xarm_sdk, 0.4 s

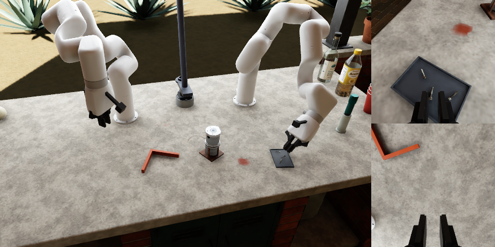R 431 -411 270, 0 0 -100, 72 -69 0, 17. L 511 351 48, 28 -71 -65, -93 -36 0, 12. Camera 1367 -335 930, -77 19 -61, 24 97 0
right.set_servo_cartesian([430.6, -411.1, 270.2, -179.9, 0.1, 46.4])
right.set_gripper_position(162)
left.set_servo_cartesian([510.9, 350.6, 48.3, -179.7, -49.7, -69.3])
left.set_gripper_position(118)

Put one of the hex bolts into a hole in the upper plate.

right.set_servo_cartesian([430.7, -410.9, 270.2, -179.9, 0.1, 46.4])
left.set_servo_cartesian([515.8, 343.6, 41.7, -179.9, -49.9, -74.0])
